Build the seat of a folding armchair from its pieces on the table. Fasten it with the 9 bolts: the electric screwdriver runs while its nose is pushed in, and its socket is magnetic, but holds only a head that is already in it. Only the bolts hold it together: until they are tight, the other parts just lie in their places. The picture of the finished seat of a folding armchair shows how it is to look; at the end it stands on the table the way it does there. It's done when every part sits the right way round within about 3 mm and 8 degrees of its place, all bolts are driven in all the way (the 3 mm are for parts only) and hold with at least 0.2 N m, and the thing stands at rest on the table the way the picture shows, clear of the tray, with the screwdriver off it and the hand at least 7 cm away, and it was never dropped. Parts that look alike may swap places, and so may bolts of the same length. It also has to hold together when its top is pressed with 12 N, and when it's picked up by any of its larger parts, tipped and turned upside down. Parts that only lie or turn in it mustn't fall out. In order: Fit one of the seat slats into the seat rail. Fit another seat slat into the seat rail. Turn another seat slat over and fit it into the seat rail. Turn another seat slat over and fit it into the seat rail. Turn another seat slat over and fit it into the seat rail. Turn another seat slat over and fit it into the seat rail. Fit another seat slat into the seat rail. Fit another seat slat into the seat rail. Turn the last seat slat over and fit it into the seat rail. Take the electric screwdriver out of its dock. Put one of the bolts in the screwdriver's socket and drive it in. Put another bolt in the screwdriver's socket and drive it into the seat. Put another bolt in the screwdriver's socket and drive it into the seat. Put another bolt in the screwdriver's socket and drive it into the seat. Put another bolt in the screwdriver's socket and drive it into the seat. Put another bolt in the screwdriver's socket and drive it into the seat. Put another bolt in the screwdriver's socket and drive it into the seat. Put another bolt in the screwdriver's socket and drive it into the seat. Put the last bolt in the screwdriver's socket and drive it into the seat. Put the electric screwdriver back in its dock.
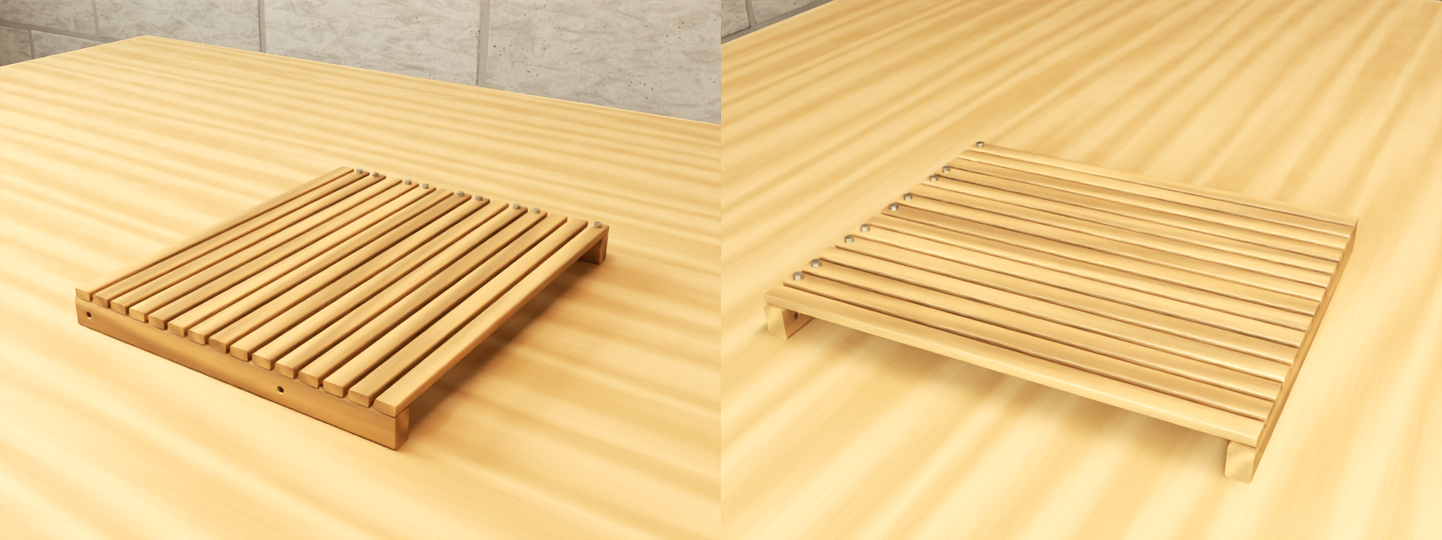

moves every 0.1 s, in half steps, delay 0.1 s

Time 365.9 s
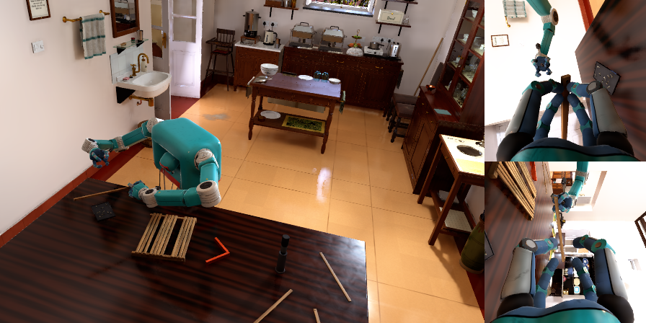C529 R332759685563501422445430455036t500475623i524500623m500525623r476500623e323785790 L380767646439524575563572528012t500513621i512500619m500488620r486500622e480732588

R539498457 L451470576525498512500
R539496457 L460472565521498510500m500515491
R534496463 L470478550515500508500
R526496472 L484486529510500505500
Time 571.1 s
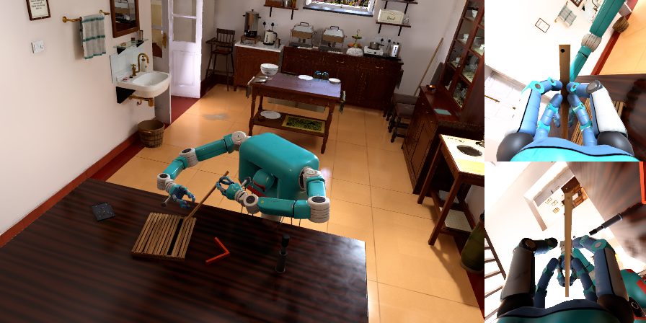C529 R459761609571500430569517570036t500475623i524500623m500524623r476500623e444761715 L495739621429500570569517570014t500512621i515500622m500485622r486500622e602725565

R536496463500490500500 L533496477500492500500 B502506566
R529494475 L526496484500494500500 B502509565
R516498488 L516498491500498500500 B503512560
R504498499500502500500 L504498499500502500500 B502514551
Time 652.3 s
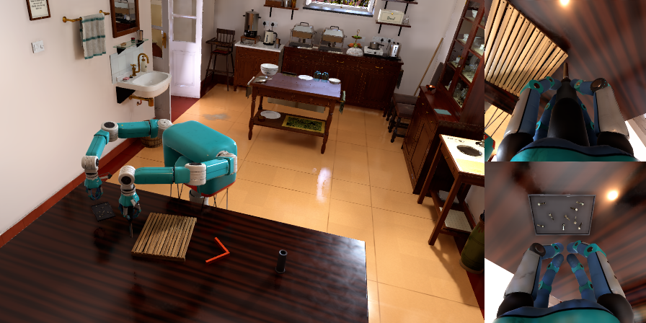C529 R326798659501600500479500402012t500487623i513500623m500512623r487500623e329734731 L393766586499600502484501401023t500519622i517500623m500483622r482500622e465715602

Lt499477486i475505484m493525483r533504475
Lt499477486i475505484m493525483r533504475
Lt499477487i475505485m493525484r533504476
Lt499477487i475505485m493525484r533504476
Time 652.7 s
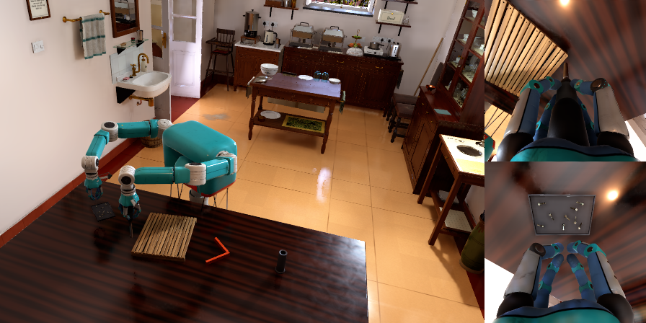C529 R326798659501600500479500402012t500487623i513500623m500512623r487500623e329734731 L393766586499600502484501401023t500519622i517500623m500483622r482500622e465715602

Lt499477486i475505485m493525484r533504475
Lt499476485i475505485m493525484r534504475
Lt499476485i475505485m493525484r533504475
Lt499476485i475505485m493525484r533504475
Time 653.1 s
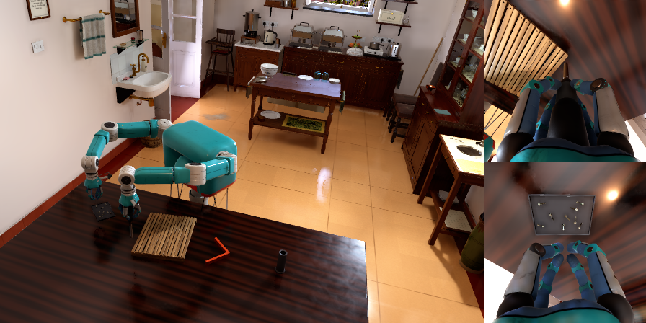C529 R326798659501600500479500402012t500487623i513500623m500512623r487500623e329734731 L393766586499600502484501401023t500519622i517500623m500483622r482500622e465715602

Lt499477486i475505485m493525484r533504475
Lt499477486i475505485m493525484r533504475
Lt499476485i475505485m492525484r533504475
Lt499476485i475505485m492525484r533504475
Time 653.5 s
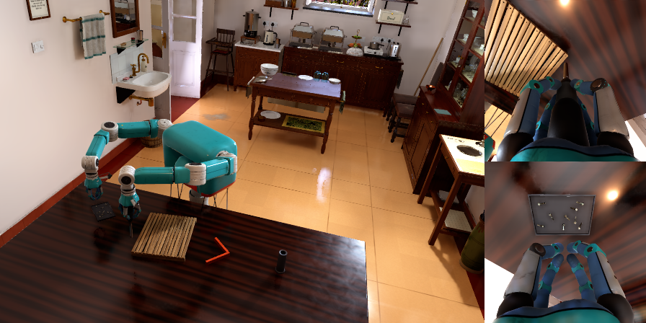C529 R326798659501600500479500402012t500487623i513500623m500512623r487500623e329734731 L393766586499600502484501401023t500519622i517500623m500483622r482500622e465715602

Lt499476485i475505485m492525484r533504475
Lt499477486i475505485m492525484r533504475
Lt499477486i475505485m492525484r533504475
Lt499476485i475505485m492525484r533504475
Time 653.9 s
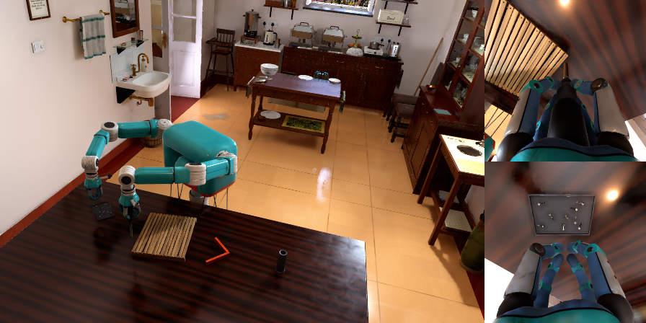C529 R326798659501600500479500402012t500487623i513500623m500512623r487500623e329734731 L393766586499600502484501401023t500519622i517500623m500483622r482500622e465715602

Lt499476485i475505485m492525484r533504475
Lt499476485i475505485m492525484r533504475
Lt499477486i475505485m492525484r533504475
Lt499477486i475505485m492524484r533504475
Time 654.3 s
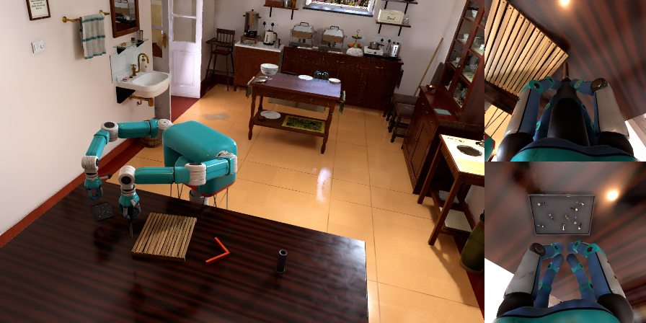C529 R326798659501600500479500402012t500487623i513500623m500512623r487500623e329734731 L393766586499600502484501401023t500519622i517500623m500483622r482500622e465715602

Lt499476485i476505485m492524484r533504475
Lt499476485i476505485m492524484r533504475
Lt499476485i476505485m492524484r533504475
Lt499476485i476505485m492524484r533504475
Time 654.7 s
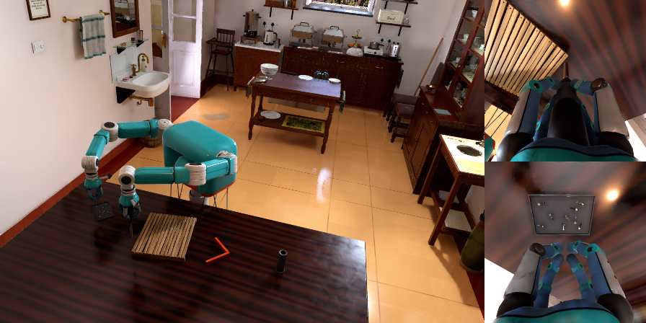C529 R326798659501600500479500402012t500487623i513500623m500512623r487500623e329734731 L393766586499600502484501401023t500519622i517500623m500483622r482500622e465715602

Lt499477485i476505485m492524484r533504475
Lt499477485i476505485m492524484r533504475
Lt499477486i476505485m492524484r533505475
Lt499477486i476505485m492524484r533505475
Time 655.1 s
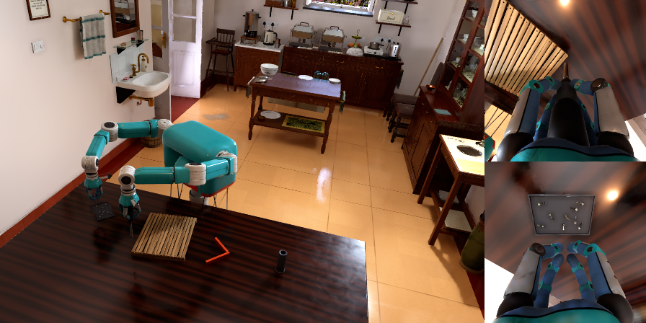C529 R326798659501600500479500402012t500487623i513500623m500512623r487500623e329734731 L393766586499600502484501401023t500519622i517500623m500483622r482500622e465715602

Lt499477486i476505485m492524484r533505475
Lt499477486i476505485m492524484r533505475
Lt499477486i476505485m492524484r533505475
Lt499477486i476506485m492524484r533505475
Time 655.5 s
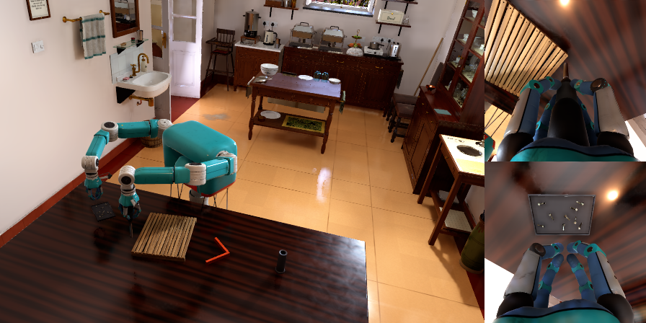C529 R326798659501600500479500402012t500487623i513500623m500512623r487500623e329734731 L393766586499600502484501401023t500519622i517500623m500483622r482500622e465715602

Lt499477486i476506485m492524484r533505475
Lt498477487i476506486m492524485r533505475
Lt498477487i476506486m492524485r533505475
Lt498477486i476506486m492524485r533505475
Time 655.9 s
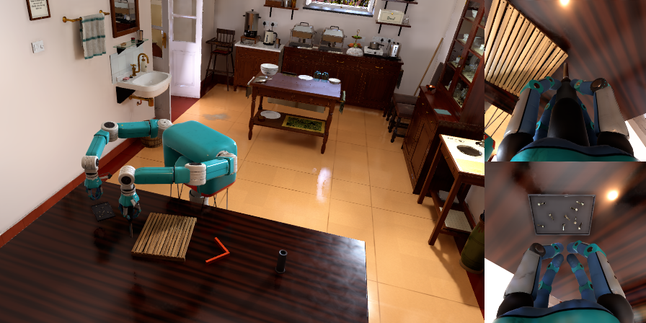C529 R326798659501600500479500402012t500487623i513500623m500512623r487500623e329734731 L393766586499600502484501401023t500519622i517500623m500483622r482500622e465715602

Lt498476485i476506486m492524485r533505475
Lt498476485i476506486m492524485r534505475
Lt498476486i476506486m491524485r533505475
Lt498477486i476506486m491524485r533505475
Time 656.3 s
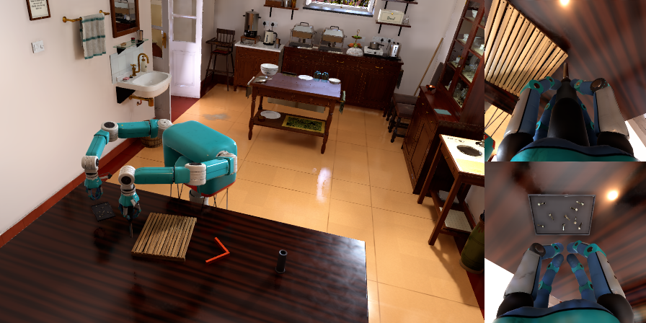C529 R326798659501600500479500402012t500487623i513500623m500512623r487500623e329734731 L393766586499600502484501401023t500519622i518500623m500483622r482500622e465715602

Lt498476486i476506486m491524485r533505475
Lt498476485i476506486m491524485r533505475
Lt498476485i476506486m491524485r533505475
Lt498477486i476506486m491524485r533505475
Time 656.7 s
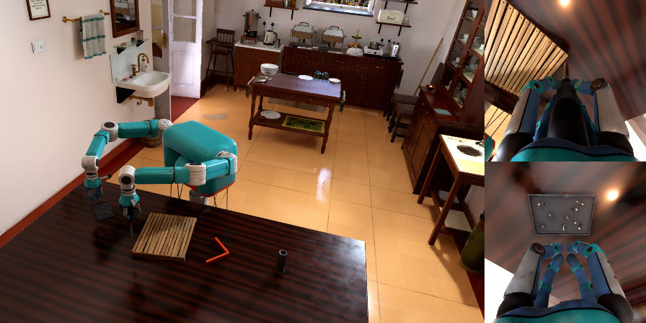C529 R326798659501600500479500402012t500487623i513500623m500512623r487500623e329734731 L393766586499600502484501401023t500519622i518500623m500483622r482500622e465715602

Lt498477486i476506486m491524485r533505475
Lt498476485i476506486m491524485r533505475
Lt498476485i476506486m491524485r534505475
Lt498476485i476506486m491524485r533505475
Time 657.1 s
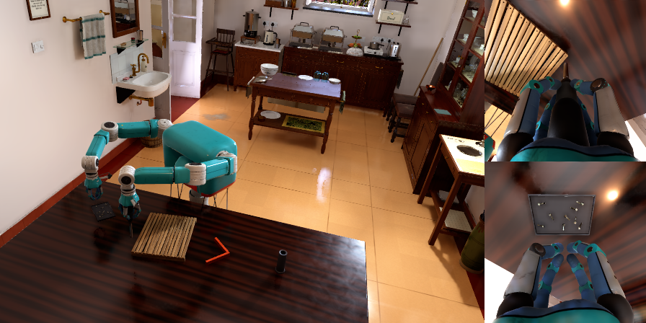C529 R326798659501600500479500402012t500487623i513500623m500512623r487500623e329734731 L393766586499600502484501401023t500519622i518500623m500483622r482500622e465715602

Lt498477486i476506486m491524485r533505475
Lt498477486i476506486m491524485r533505475
Lt498476485i477506486m491524485r533505475
Lt498476485i477506486m491524485r534505475
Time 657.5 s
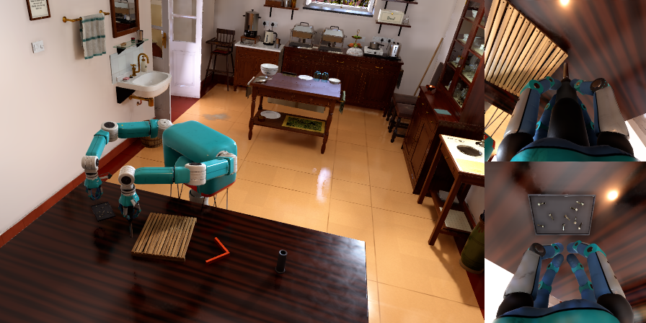C529 R326798659501600500479500402012t500487623i513500623m500512623r487500623e329734731 L393766586499600502484501401023t500519622i518500623m500483622r482500622e465715602

Lt498476486i477506486m491523486r534505475
Lt498477486i477506486m491523485r533505475
Lt498477486i477506486m491523486r533505475
Lt498476485i477506486m491523485r534505474
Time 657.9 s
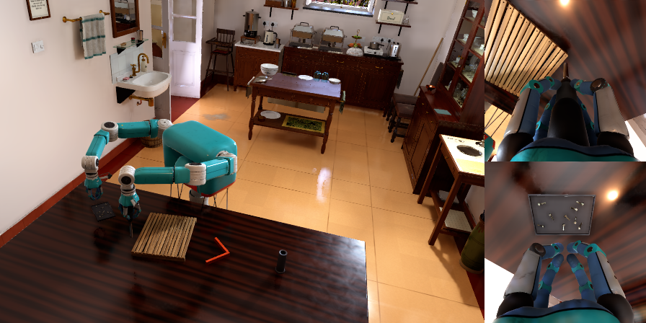C529 R326798659501600500479500402012t500487623i513500623m500512623r487500623e329734731 L393766586499600502484501401023t500519622i518500623m500483622r482500622e465715602

Lt498476485i477506486m491523485r534505474
Lt498476485i477506486m491523485r533505474
Lt498477486i477506486m491523486r533505475
Lt498477486i477506486m491523486r533505475
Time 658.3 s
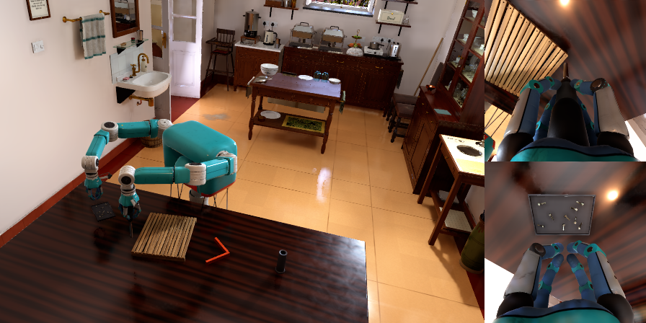C529 R326798659501600500479500402012t500487623i513500623m500512623r487500623e329734731 L393766586499600502484501401023t500519622i518500623m500483622r482500622e465715602

Lt498476485i477506486m491523485r533505475
Lt498476485i477506486m491523485r533505475
Lt498476485i477506486m491523485r533505475
R501498501500498500500 Lt498477486i477506486m491523486r533505475
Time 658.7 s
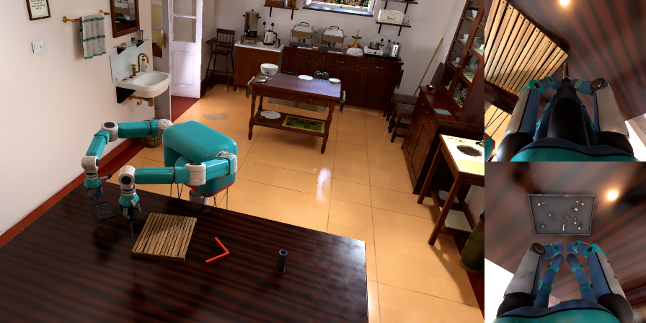C529 R326798659501600500479500402012t500487623i513500623m500512623r487500623e329734731 L393766586499600502484501401023t500519622i518500623m500483622r482500622e465715602

R506504500500484500500e500498497 Lt498477486i477506486m491523486r533505475
R514512498500468500500 Lt498476485i477506486m491523485r533505475e501500501
R523522498500446500500 Lt498476485i477506486m491523486r533505475
R531528495497426500500 Lt498476485i477506486m491523486r533505475
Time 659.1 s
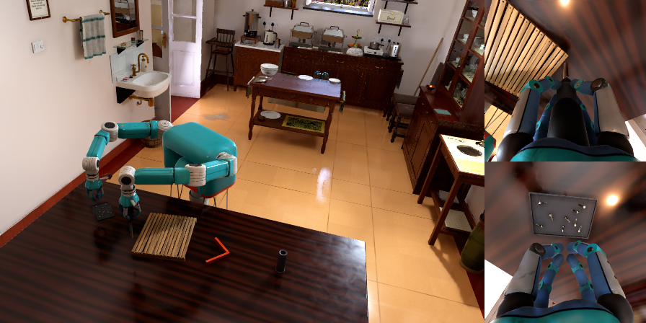C529 R326799658501600500488500401012t500487623i513500623m500512623r487500623e329734730 L393767586499600502484502401023t500519622i518500623m500483622r482500622e465716602

R537540498500414500500 Lt498477486i477506486m491523486r533505475
R537536495500410500500 Lt498477486i477506486m491523486r533505475
R538538497500412500500 Lt498476485i477506486m491523486r533505475
R535536497500416500500 Lt498476485i477506486m490523486r533505475
